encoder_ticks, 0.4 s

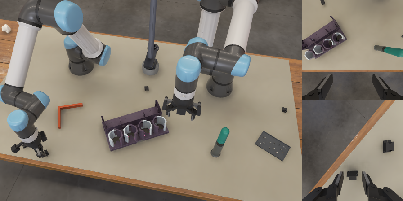R joints -11 25 105 130 90 -141, 657 -399 814, -1 1 -100, -77 -64 1, 43. L joints 8 -2 94 92 90 8, 516 223 1093, 0 0 -100, 0 100 0, 85. Camera 1122 219 2011, -58 -11 -81, -19 98 0
1921,2338,3238,3524,3071,444,43,2137,2027,3119,3098,3072,2138,85

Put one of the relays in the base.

1922,2362,3248,3558,3071,417,43,2137,2027,3119,3097,3072,2138,85
